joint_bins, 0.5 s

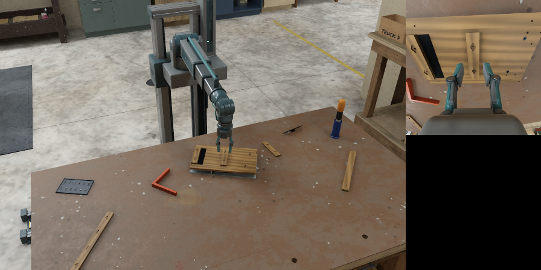R joints 3 86 107 103 0 -86 25, 716 -35 92, 0 0 -100, 48 88 0, 41. Torso joints 640. Base. Camera 2113 -634 1209, -78 27 -56, 34 94 -2

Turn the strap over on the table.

132 138 118 118 128 118 124 110 128 128 128 128
